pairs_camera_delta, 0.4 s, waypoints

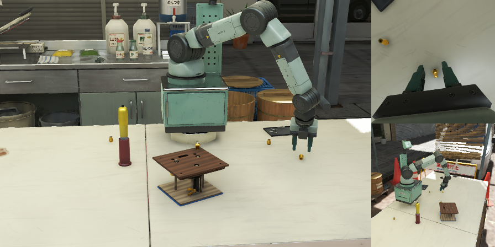R 438 88 1757, 9 76 64, 97 9 -24, 44. Camera 707, 1 -94 -33

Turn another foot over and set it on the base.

position x=-2 y=+2 z=-4 rotation rx=-26.0 ry=-2.6 rz=+6.4
